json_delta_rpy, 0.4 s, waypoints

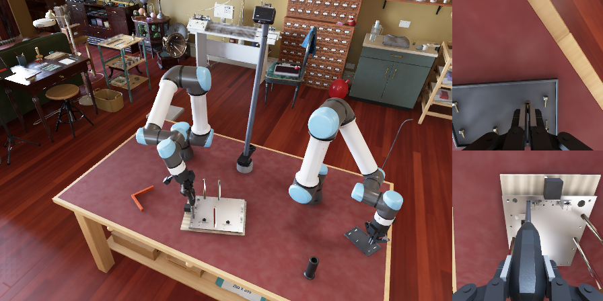R 507 -78 210, -11 32 -94, -94 -34 0, 32. L 261 765 43, 0 0 -100, 62 79 0, 2. Camera 1371 488 1252, -72 -33 -61, -42 91 2

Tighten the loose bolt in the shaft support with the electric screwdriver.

{"right": {"position": {"x": -0.4, "y": 0.2, "z": -5.0}, "grip": 0.26}, "left": {"position": {"x": 0.0, "y": 0.0, "z": 3.0}, "rotation": {"roll": -0.1, "pitch": 0.0, "yaw": 0.0}, "grip": 0.00}}
